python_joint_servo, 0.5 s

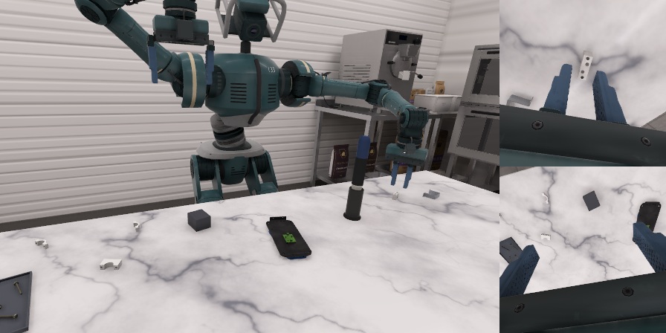R joints -17 129 38 105 -50 93 -144, 378 -300 360, 0 0 -100, 0 100 0, 110. L joints 83 64 -95 93 -93 79 -33, 466 374 57, 0 0 -100, -88 -47 0, 26. Torso joints 331. Base. Camera 1050 -436 373, -86 40 -31, 41 91 4
right.servo_j([-0.296, 2.256, 0.668, 1.839, -0.870, 1.631, -2.516])
right.gripper.move(0.110)
left.servo_j([1.449, 1.125, -1.661, 1.623, -1.631, 1.375, -0.578])
left.gripper.move(0.026)
torso.move(0.331)
base.move(0.000, 0.000, 0.000)

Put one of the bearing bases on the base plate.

left.servo_j([1.430, 1.129, -1.666, 1.626, -1.641, 1.352, -0.586])
